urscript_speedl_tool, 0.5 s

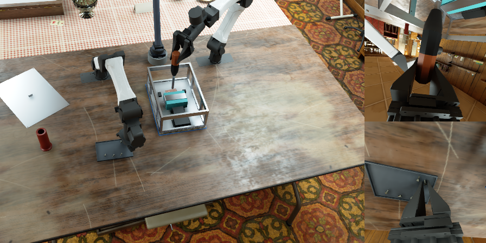R -125 1295 917, -1 100 0, 79 1 61, 12. L 68 1099 1230, -58 33 -75, 79 0 -61, 34. Camera 2071, 7 78 63, 100 -9 0

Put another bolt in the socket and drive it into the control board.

speedl(in_tool([0.000, 0.000, 0.000, 0.00, 0.00, 0.00]), a=5) # right
rq_move(213) # right
speedl(in_tool([-0.001, 0.003, 0.002, 0.00, 0.00, 0.00]), a=5) # left
rq_move(174) # left
